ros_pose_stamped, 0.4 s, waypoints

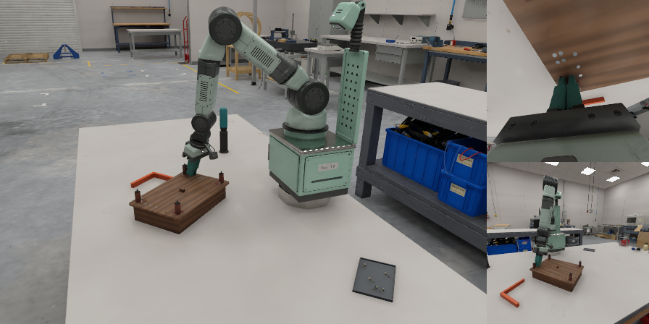R 384 -192 81, 18 -26 -95, 82 57 0, 6. Camera 673 1123 659, -33 -87 -37, -94 35 1
pose: {position: {x: 0.3838, y: -0.1916, z: 0.0813}, orientation: {x: 0.458, y: 0.874, z: -0.075, w: 0.142}}
gripper: {position: 0.0061}

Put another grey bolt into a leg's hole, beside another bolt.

pose: {position: {x: 0.3836, y: -0.1919, z: 0.0813}, orientation: {x: 0.458, y: 0.874, z: -0.075, w: 0.142}}
gripper: {position: 0.0211}
